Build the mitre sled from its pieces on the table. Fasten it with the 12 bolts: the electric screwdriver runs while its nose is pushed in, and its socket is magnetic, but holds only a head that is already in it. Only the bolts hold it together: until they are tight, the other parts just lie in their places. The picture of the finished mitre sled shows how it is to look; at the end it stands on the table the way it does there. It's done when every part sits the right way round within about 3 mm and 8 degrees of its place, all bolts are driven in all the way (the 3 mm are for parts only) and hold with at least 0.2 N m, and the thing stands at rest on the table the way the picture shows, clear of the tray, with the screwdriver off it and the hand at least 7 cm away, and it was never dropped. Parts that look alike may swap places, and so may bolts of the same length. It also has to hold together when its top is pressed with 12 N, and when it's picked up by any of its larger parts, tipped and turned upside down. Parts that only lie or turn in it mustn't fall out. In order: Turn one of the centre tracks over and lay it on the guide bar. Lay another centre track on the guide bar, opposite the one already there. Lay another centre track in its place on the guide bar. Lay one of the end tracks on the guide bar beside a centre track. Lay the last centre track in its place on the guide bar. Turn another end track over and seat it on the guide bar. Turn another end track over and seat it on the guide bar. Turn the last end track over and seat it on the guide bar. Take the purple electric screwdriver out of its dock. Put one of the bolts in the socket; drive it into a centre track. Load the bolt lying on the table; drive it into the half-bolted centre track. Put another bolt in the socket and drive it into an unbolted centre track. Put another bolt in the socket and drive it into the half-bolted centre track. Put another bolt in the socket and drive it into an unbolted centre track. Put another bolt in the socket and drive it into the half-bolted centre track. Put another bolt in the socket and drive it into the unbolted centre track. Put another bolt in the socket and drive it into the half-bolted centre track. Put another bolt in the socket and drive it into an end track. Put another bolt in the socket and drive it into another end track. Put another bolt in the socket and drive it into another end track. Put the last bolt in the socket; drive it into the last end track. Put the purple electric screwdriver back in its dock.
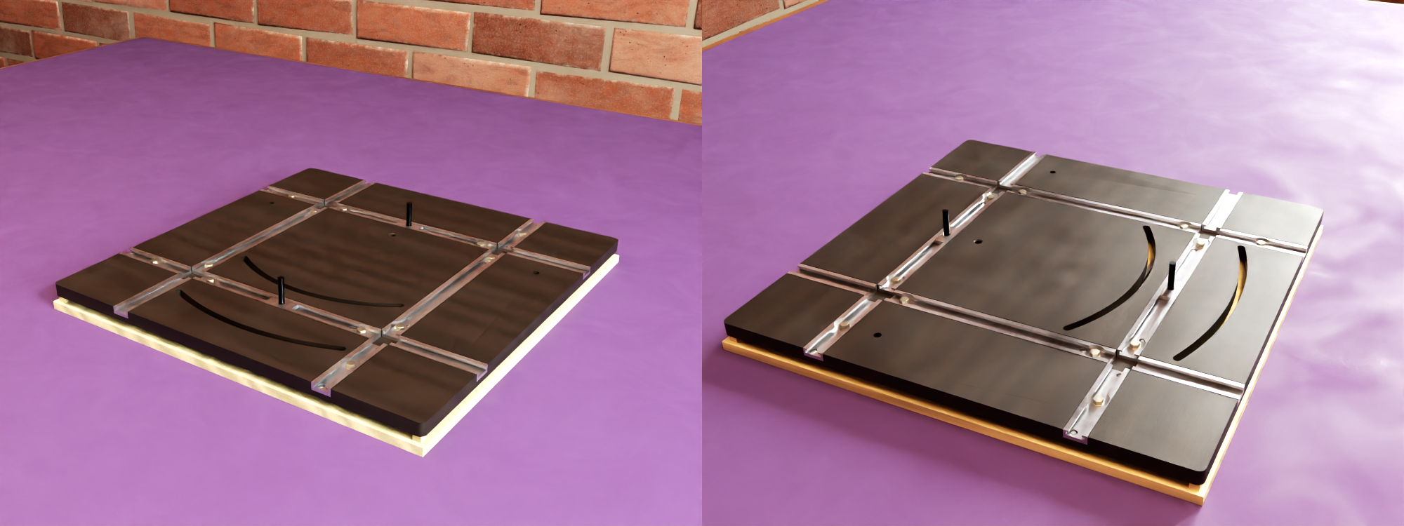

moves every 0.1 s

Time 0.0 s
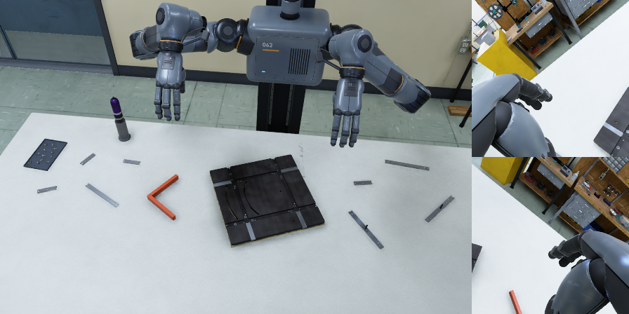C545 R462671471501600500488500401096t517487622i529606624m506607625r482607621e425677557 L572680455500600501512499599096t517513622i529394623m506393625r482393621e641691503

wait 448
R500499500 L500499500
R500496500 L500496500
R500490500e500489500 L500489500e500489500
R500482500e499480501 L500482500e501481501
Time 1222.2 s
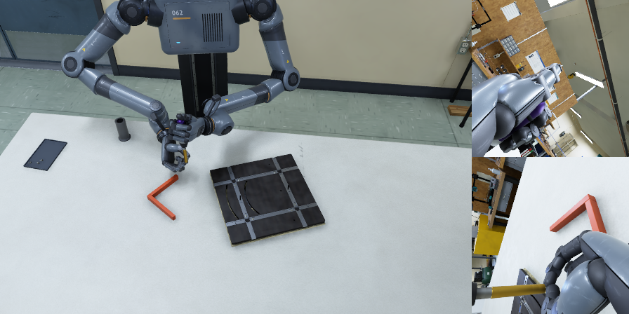C545 R461744480584493446459557429000t517540607i524550609m506544567r487541560e360700561 L447698482404471499492523597000t569406579i525454584m506465571r487463571e550722571

R500500500500496500500
R500500500500492500500
R499500499500488500500
R498499499500486500500
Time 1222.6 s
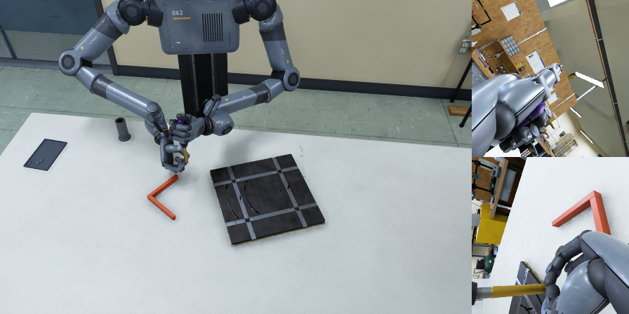C545 R461744480589493456467557424000t517540607i524550609m506544567r487541560e358697559 L447698482404471499492523597000t569406579i525454584m506465571r487463571e550722572

R499499499500485500500
R499499498500483500500
R499499498500483500500
R499499499500483500500
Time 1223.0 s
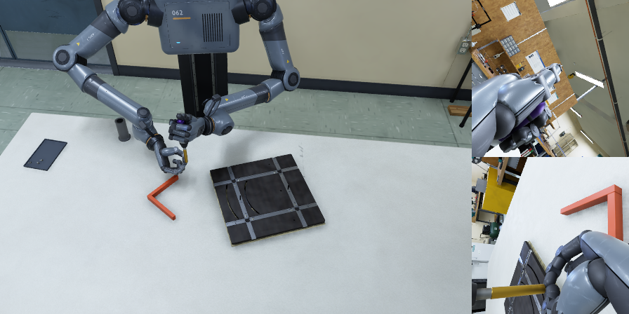C545 R461744480597493478486557419000t517540608i524550609m506544567r487541560e356692557 L447698482404471499492523597000t569406579i525454584m506465571r487463571e550722572

R500499499500483500500
R500499498500484501500
R500500498500484501500
R500500498500483500500
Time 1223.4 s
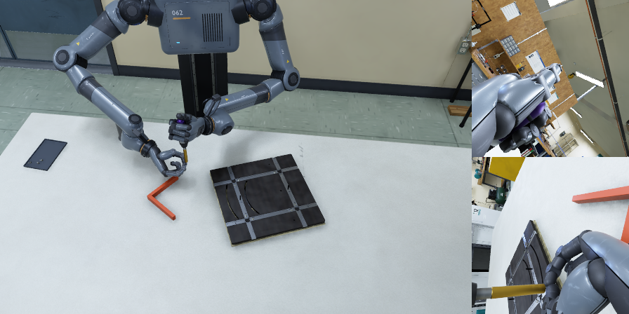C545 R462744480600493504507557418000t517540608i524550609m506544567r487541560e357693556 L447698482404471499492523597000t569406579i525454584m506465571r487463571e550722572

R500500499500483500500 L500499501
R500499499499483500500 L500499501
R499499499499484500500
R500500499500484500500
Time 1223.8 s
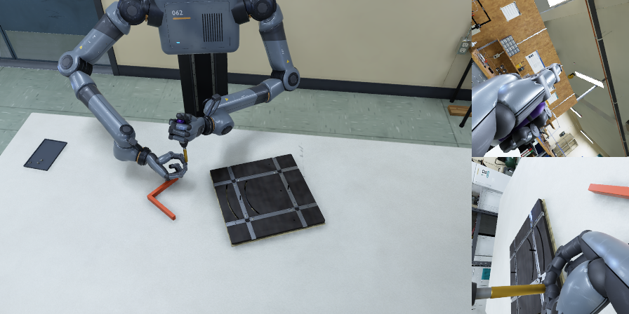C545 R461744481596493529528556422000t517540608i524550609m506544567r487541560e361697553 L447698482404471499492523597000t569406579i525454584m506465571r487463571e550722572

R501500498500483500500
R501499498500483500500
R501499499500484500500
R501499499500486500500
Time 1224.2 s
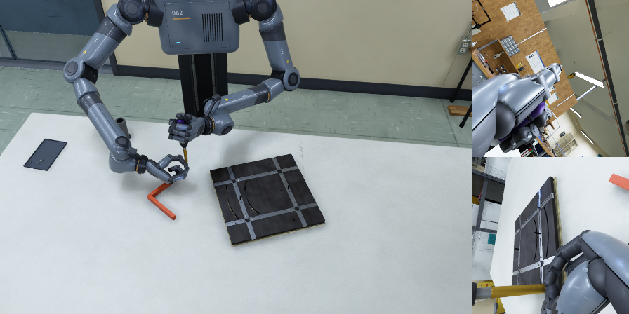C545 R461744481584492554548556433000t517540608i524550609m506544567r487541560e369699543 L447698482404471499492523597000t569406579i525454584m506465571r487463571e550722572

R501499499500488501500
R501500500500491501500
R500500500500495500500
hold
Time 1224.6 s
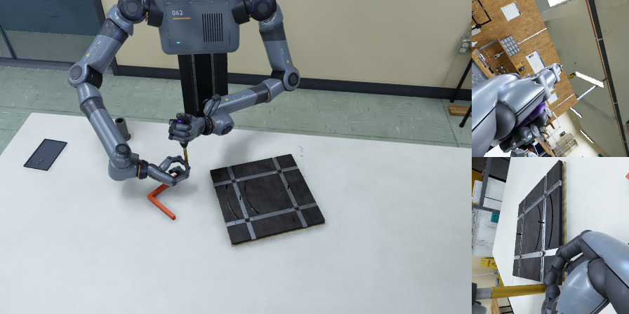C545 R462744481578493563555557439000t517540608i524550609m506544567r487541560e372699540 L447698482404471499492523597000t569406579i525454584m506465571r487463571e550722572

hold
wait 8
Rt501503498i500496497
Rt500501499i500498499
Rt500499500i500501500
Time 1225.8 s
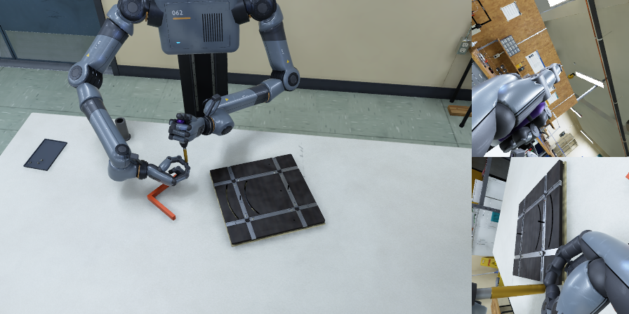C545 R461744481578493563555557439000t517540607i524550609m506544567r487541560e372699540 L447698482404471499492523597000t569406579i525454584m506465571r487463571e550722572

hold
Rt500498500i500502500
Rt500497500i500503500
Rt500495500i500506500 L500499500
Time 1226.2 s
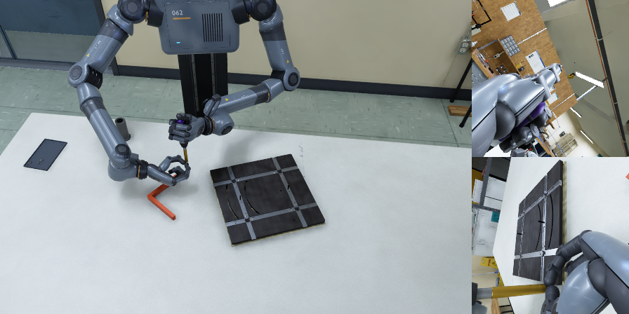C545 R461744481578493563555557439000t517538608i524553609m506544567r487541560e372699540 L447698482404471499492523597000t569406579i525454584m506465571r487463571e550722572

Rt501494500i501509500m500500504r500499503
Rt501496500i501506500m500500505r500499505
Rm500500506
Rm500500504r500500503
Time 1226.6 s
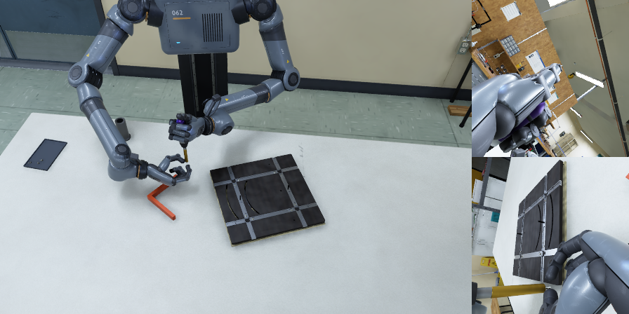C545 R461744481578493563555557439002t517533608i525560609m506544573r487540565e372699540 L447698482404471499492523597000t569406579i525454584m506465571r487463571e550722572

Rr500500502 L500498501
L500496501
Rm500500501 L500494500
L500492500
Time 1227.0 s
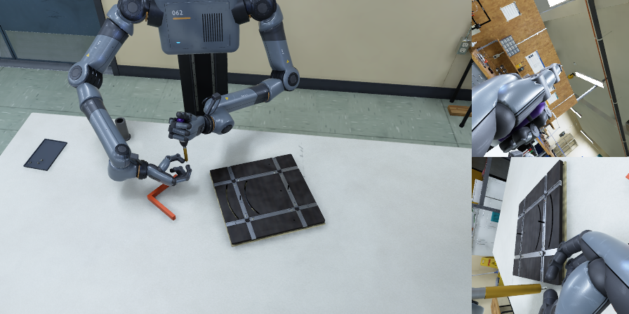C545 R461744481578493563555557439002t517533608i525560609m506544575r487540567e372699540 L447696482404471499492523597000t569406579i525454584m506465571r487463571e550722572

L500492500
L500494500
hold
hold
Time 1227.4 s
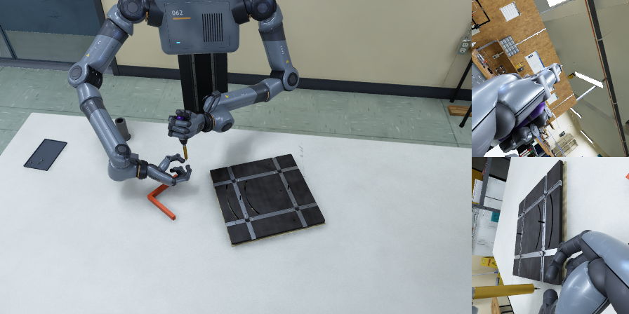C545 R461744481578493563555557439002t517533608i525560609m506544575r487540567e372699540 L447695482404471499492523597000t569406579i525454584m506465571r487463571e549723572

hold
hold
hold
hold
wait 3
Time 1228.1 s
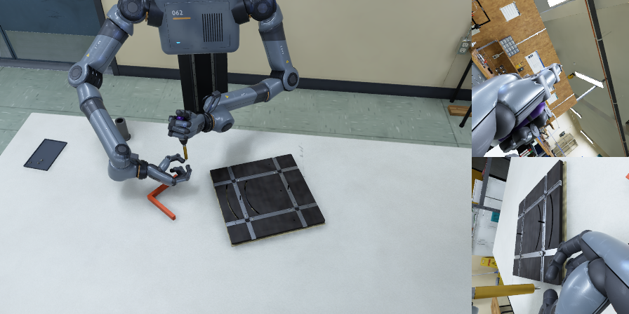C545 R461744481578493563555557439002t517533608i525560609m506544575r487540567e372699540 L447695482404471499492523597000t569406579i525454584m506465571r487463571e549723572

hold
hold
hold
hold
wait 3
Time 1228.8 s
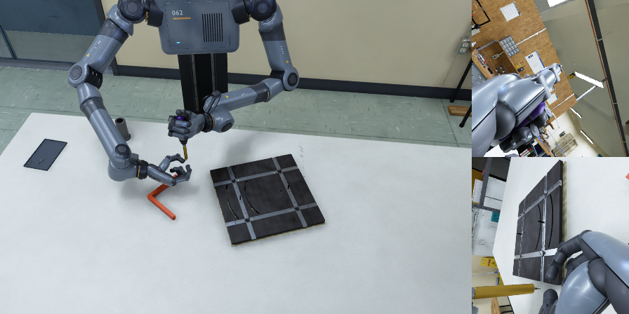C545 R461744481578493563555557439002t517533608i525560609m506544575r487540567e372699540 L447695482404471499492523597000t569406579i525454584m506465571r487463571e549723572

hold
hold
hold
hold
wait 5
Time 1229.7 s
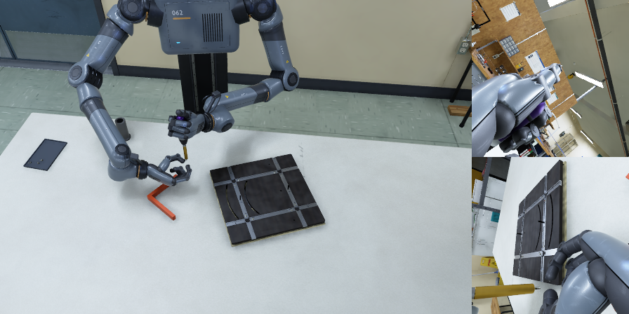C545 R461744481578493563555557439002t517533608i525560609m506544575r487540567e372699540 L447695482404471499492523597000t569406579i525454584m506465571r487463571e549723572

hold
hold
hold
hold
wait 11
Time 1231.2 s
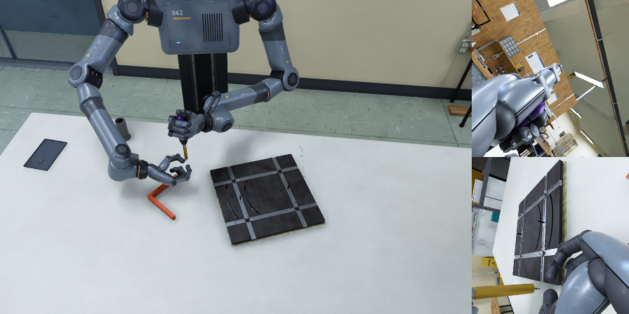C545 R461744481578493563555557439002t517533608i525560609m506544575r487540567e372699540 L447695482404471499492523597000t569406579i525454584m506465571r487463571e549723572

hold
hold
hold
hold
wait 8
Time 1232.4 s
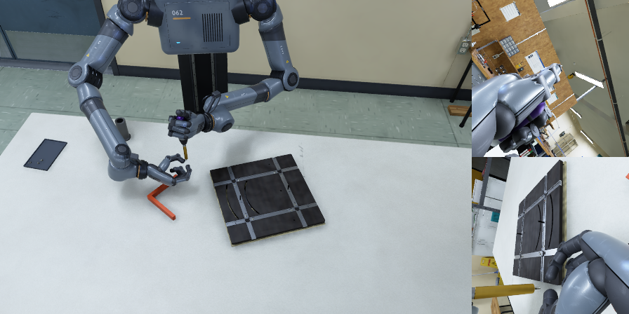C545 R461744481578493563555557439002t517533608i525560609m506544575r487540567e372699540 L447695482404471499492523597000t569406579i525454584m506465571r487463571e549723572

hold
hold
hold
hold
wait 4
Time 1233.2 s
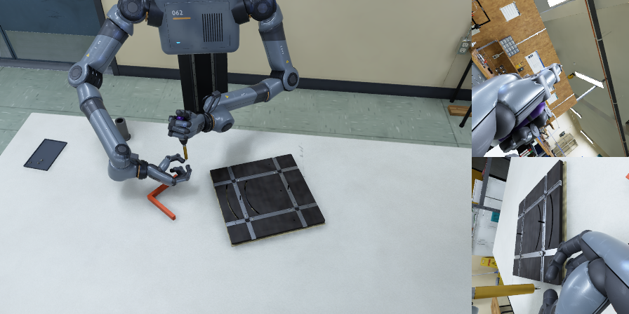C545 R461744481578493563555557439002t517533608i525560609m506544575r487540567e372699540 L447695482404471499492523597000t569406579i525454584m506465571r487463571e549723572

hold
hold
hold
hold
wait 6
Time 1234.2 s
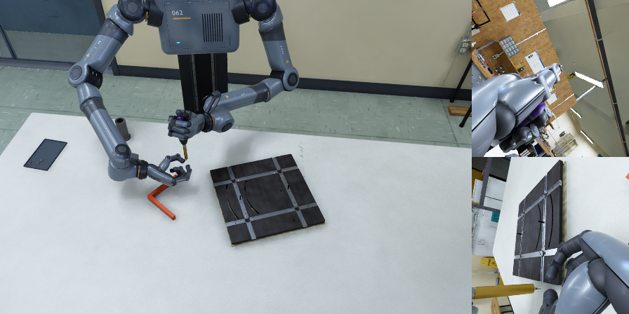C545 R461744481578493563555557439002t517533608i525560609m506544575r487540567e372699540 L447695482404471499492523597000t569406579i525454584m506465571r487463571e549723572

hold
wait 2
L502499500
L505499499
R499500500 L508498498
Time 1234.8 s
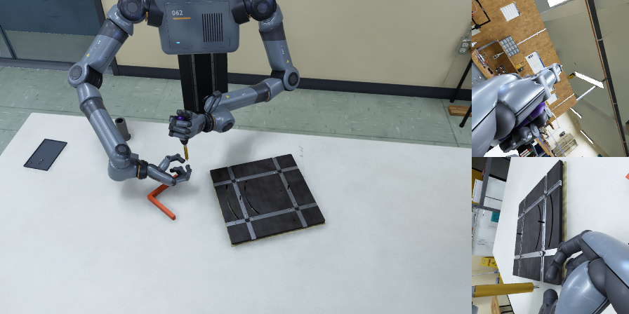C545 R461744481578493563555557439002t517533608i525560609m506544575r487540567e372699540 L448695482404471499492523597000t569406579i525454584m506465571r487463571e550722572

R498500498 L512499496500499499500
R493501496 L516499495500498499500
R486502495499501500500 L519499494500498500500
R477503496498502501500 L523500492500498500500
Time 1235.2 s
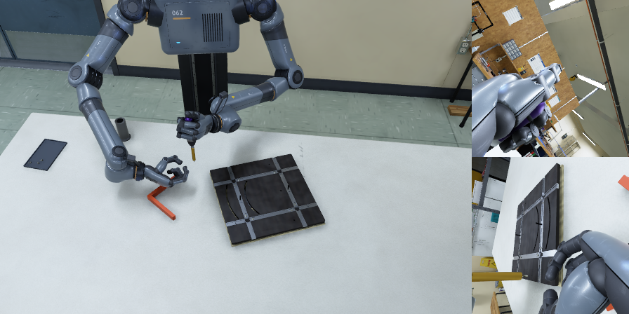C545 R458745480578493562555556438002t517533608i525560609m506544575r487540567e372698540 L455694479404471497490523597000t569406579i525454584m506465571r487463571e555721572

R469503498498502502500 L527500489499498500500
R463503502498503503500e481491511 L530500489499497500500
R457503506497504503500 L532500490500497499500
R454503509496505504500 L532500491500497499500
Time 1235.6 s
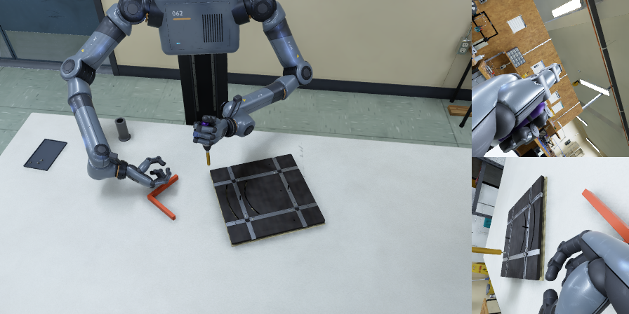C545 R442747480581499558549556433002t517533608i525560609m506544575r487540567e364695545 L468695474404471493486523596000t569406579i525454584m506465571r487463571e563716572

R452502509497505504500 L531499491500497500500
R450503509497505504500e479484520 L532501490500497500500
R451503510496505504500 L532503488500497500500
R451503510497505504500 L532504487500497500500
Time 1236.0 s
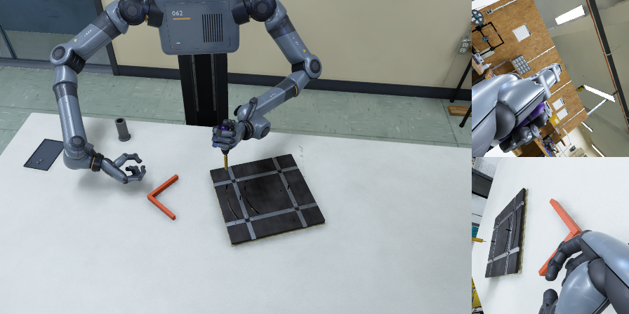C545 R420748484586508551539555426002t517533608i525560609m506544575r487540567e355689555 L482696469405471489482523596000t569406579i525454584m506465571r487463571e571711572

R451503510497505504500 L532503489500497500500
R451504510497505504500 L533504490500497499500
R451504510497505505500e489486515 L534505490500497499500
R453503510496505506500 L533506489500497500500
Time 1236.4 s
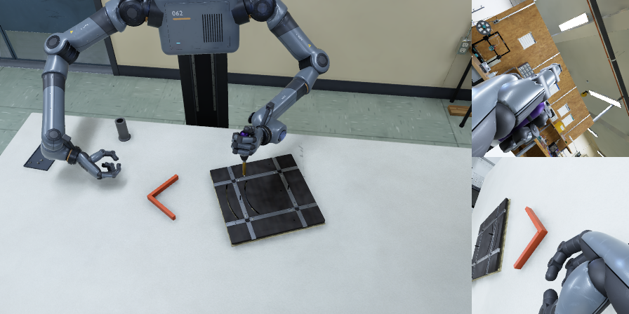C545 R399750488589516544529554421002t517533608i525560609m506544575r487540567e349683563 L497698464405472485478523595000t569406579i525454584m506465571r487463571e577705572

R453503509495505507500 L531505489500497500500
R452503509494504509500 L531504489500497500500
R451502509493504513500 L531504489500497500500
R451501510491504516500e491474513 L531505488500497499500
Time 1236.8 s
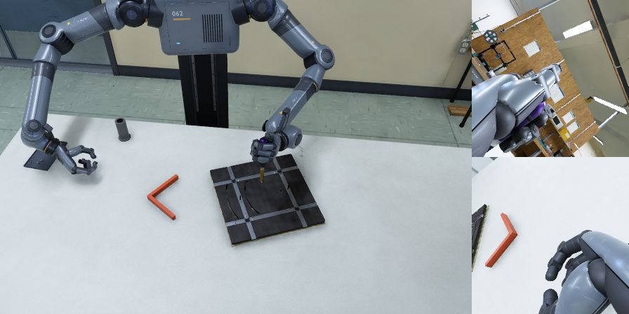C545 R377752492588533535515550415002t517533608i525560609m506544575r487540567e345676569 L511700459406471480473523594000t569406579i525454584m506465571r487463571e580701571

R452500511490503517500 L531505488500497499500
R452500511489503519500 L533505489500497500500
R453501511489503519500 L532505489500497500500
R454501511489502519500e496479517 L531504489500497500500
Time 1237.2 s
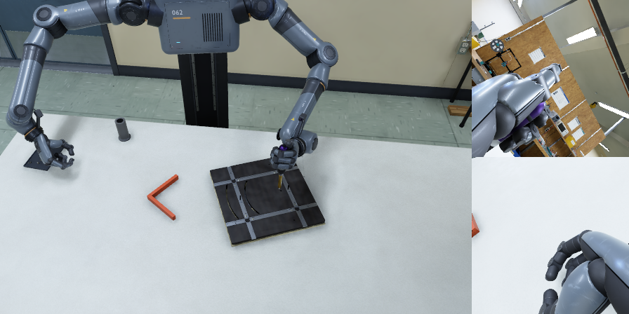C545 R356753496576561523498537407002t517533608i525560609m506544575r487540567e342664576 L525702453407471476469523592000t569406579i525454584m506465571r487463571e582697568

R455502511489503519500e497486521 L531506490500497500500
R455502511489503519500e498490522 L530506490500497499500
R453501511489503519500e499492521 L528506490500497499500e498495492
R454501510489503519500 L525508492
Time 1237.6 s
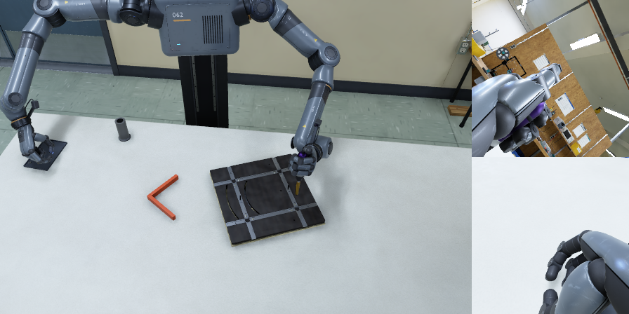C545 R335755500555583508486518403002t517533608i525560609m506544575r487540567e341659585 L539705449408471473466523591000t569406579i525454584m506465571r487463571e582696566

R455504511490503519500 L522510493500498500500
R461507509491503517500 L517512493
R468508507492503514500 L512512495
R476510505494502510500 L508512497500499499500
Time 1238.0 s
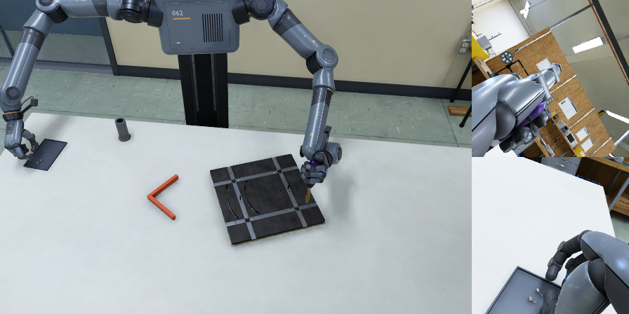C545 R316757503532595493479500402002t517533608i525560609m506544575r487540567e342659591 L547711446409471471464523590000t569406579i525454584m506465571r487463571e580696561

R484511503496501507500 L505510499
R492510502 L503507500501499500500
R497508501 L501506500
R499505500 L500505500
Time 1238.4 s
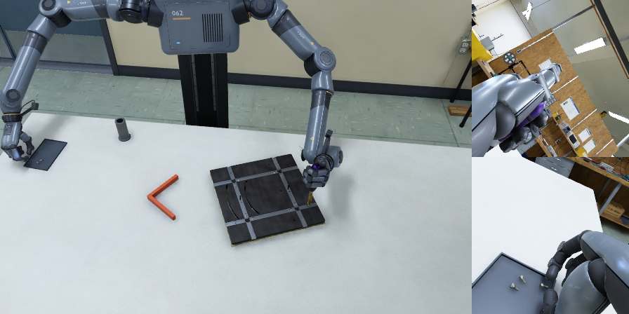C545 R311762504526596490478495402002t517533608i525560609m506544575r487540567e342665592 L548715445409471470463522590000t569406579i525454584m506465571r487463571e578698560

hold
hold
hold
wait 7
L500499501
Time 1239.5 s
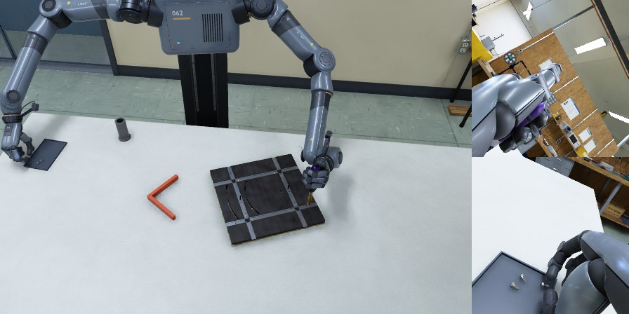C545 R311762504526596490478496402002t517533608i525560609m506544575r487540567e342665592 L548715445409471470463522590000t569406579i525454584m506465571r487463571e578698560

L500500501
L500500501
L500500502
L500501501
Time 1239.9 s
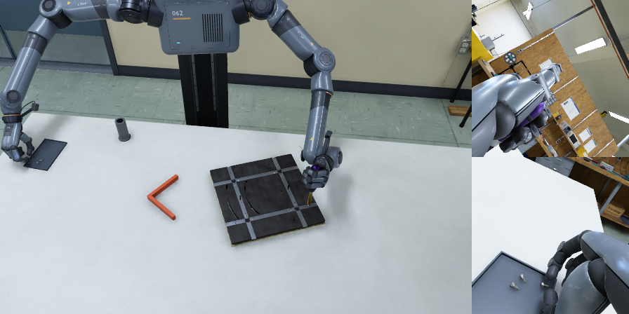C545 R311762504526596490478496402002t517533608i525560609m506544575r487540567e342665592 L548716446409471470463522590000t569406579i525454584m506465571r487463571e578698561

L499502500
L499502500
L500504501
L500504501
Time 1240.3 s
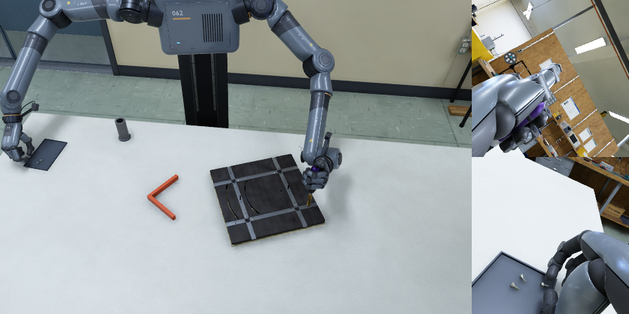C545 R311762504526596490478496402002t517533608i525560609m506544575r487540567e342665592 L548717446409471470463522590000t569406579i525454584m506465571r487463571e577699560

L500504500
L500503500
L500499500
hold
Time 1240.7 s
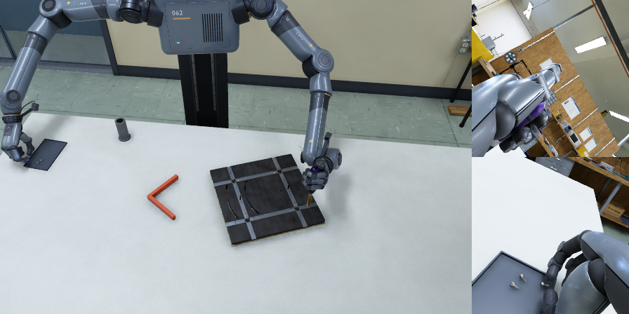C545 R311762504526596490478496402002t517533608i525560609m506544575r487540567e342665592 L548718446409472470463522590000t569406579i525454584m506465571r487463571e577699560

hold
hold
hold
hold
hold
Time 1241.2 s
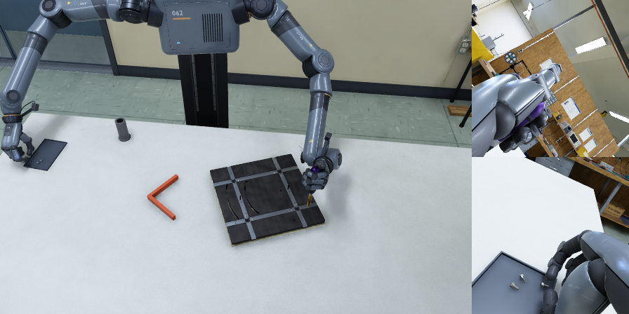C545 R311762504526596490478496402002t517533608i525560609m506544575r487540567e342665592 L548718446409471470463522590000t569406579i525454584m506465571r487463571e577699560

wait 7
L500500499
hold
L501500501
L502501502
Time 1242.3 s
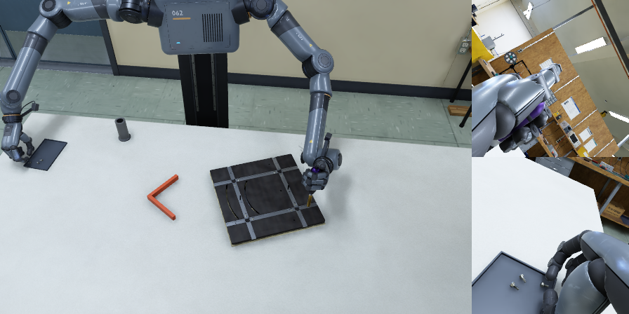C545 R311762504526596490478496402002t517533608i525560609m506544575r487540567e342665592 L548718446409471470463522590000t569406579i525454584m506465571r487463571e577699560

L500500502
hold
L499500500
L499500499
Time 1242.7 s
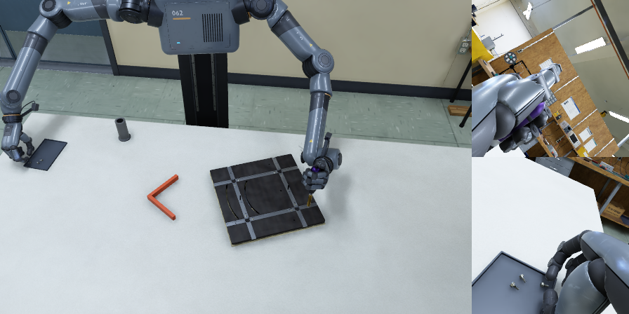C545 R311762504526596490478496402002t517533608i525560609m506544575r487540567e342665592 L548718446409471470463523590000t569406579i525454584m506465571r487463571e577699560

L500500499
hold
L501500500
hold
L500499501
hold
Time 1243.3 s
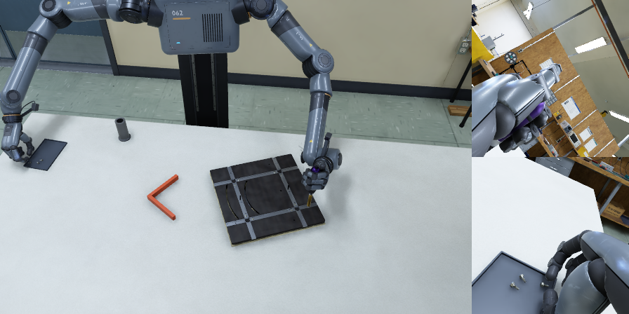C545 R311762504526596490478496402002t517533608i525560609m506544575r487540567e342665592 L548718446409471470463522590000t569406579i525454584m506465571r487463571e577699560

hold
hold
L500500500
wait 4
L500502500
L500504501
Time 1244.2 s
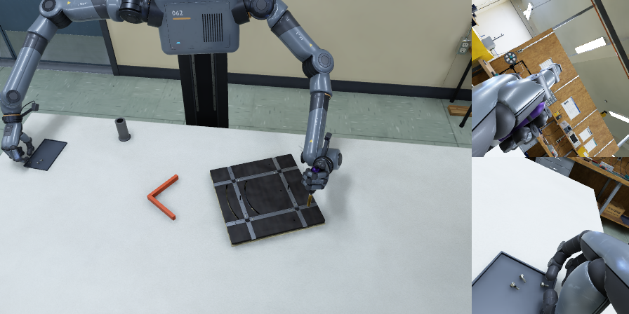C545 R311762504526596490478496402002t517533608i525560609m506544575r487540567e342665592 L548718446409471470463523590000t569406579i525454584m506465571r487463571e576699560

L500505501
L501505501500500500500
hold
L501505500
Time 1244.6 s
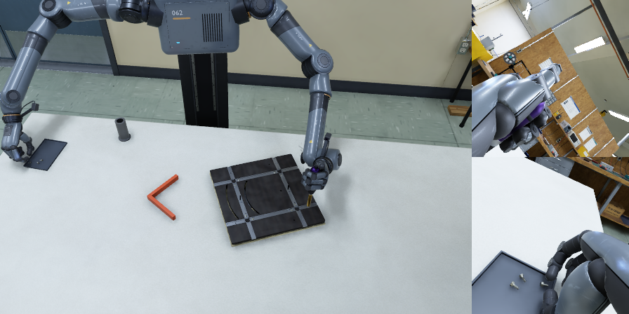C545 R311762504526596490478495402002t517533608i525560609m506544575r487540567e342665592 L548718446409472470463523590000t569406579i525454584m506465571r487463571e576699559

hold
L502505500
L502505501
hold
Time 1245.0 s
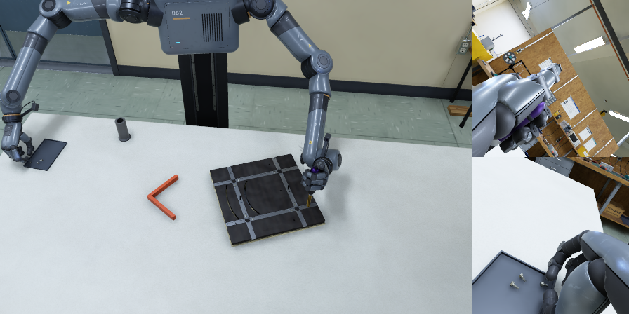C545 R311762504526596490478495402002t517533608i525560609m506544575r487540567e342665592 L548719446409472470463523590000t569406579i525454584m506465571r487463571e576700559

L502506500
L501506500502500500500
L501506500503500500500
L502506500503499500500
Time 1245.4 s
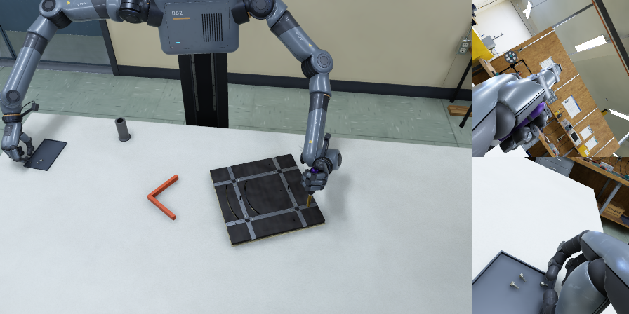C545 R311762504526596490478495402002t517533608i525560609m506544575r487540567e342665592 L548719446409473470464522590000t569406579i525454584m506465571r487463572e576699559

L502506500503499500500
L502506500503500500500
L502506500503500500500
hold
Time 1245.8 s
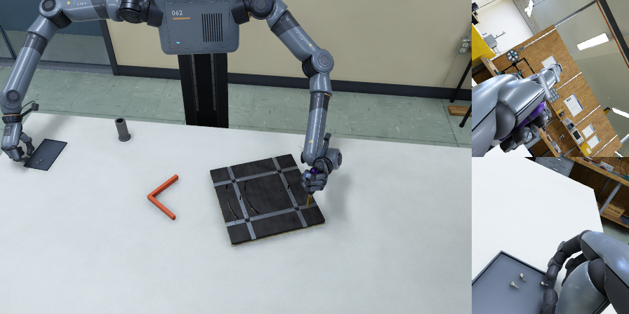C545 R311762504526596490478495402002t517533608i525560609m506544575r487540567e342665592 L548720446408474470464521591000t569406579i525454584m506465572r487463572e577699560

L503506501503499500500
hold
hold
hold
